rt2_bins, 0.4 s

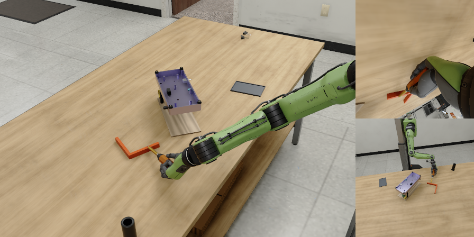R 429 -627 50, -16 -95 -27, 63 11 -77, 19, tips 14 31 124, 25 63 125, 7 68 125, -10 43 56. Base. Camera 1022 162 937, -52 -63 -58, -75 66 -4

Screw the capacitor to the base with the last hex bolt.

0 128 128 128 128 128 128 244 129 128 128 128 128 128 128 128 128 128 128 128 128 128 128
